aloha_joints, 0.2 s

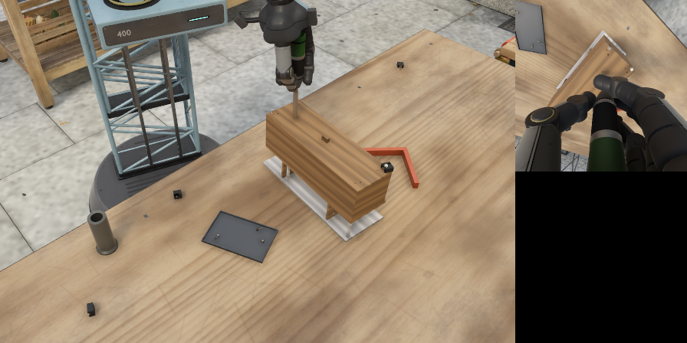R joints 5 18 30 120 -6 35 -114, 586 234 1042, 11 15 -98, -78 62 1, 24, tips 0 -19 176, 30 -2 174, 0 28 178, -30 1 176. Torso joints 506. Base. Camera 1377 -184 1638, -65 28 -71, 39 92 0
[0.086, 0.314, 0.528, 2.091, -0.105, 0.618, -1.983, 0.16, 0.000, -0.019, 0.176, 0.030, -0.002, 0.174, 0.000, 0.028, 0.178, -0.030, 0.001, 0.176, 0.506, 0.000, 0.000, 0.000]

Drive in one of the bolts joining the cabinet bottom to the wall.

[0.060, 0.340, 0.514, 2.022, -0.115, 0.660, -1.966, 0.06, 0.000, -0.005, 0.170, 0.030, -0.003, 0.173, 0.000, 0.008, 0.171, -0.030, 0.000, 0.176, 0.506, 0.000, 0.000, 0.000]
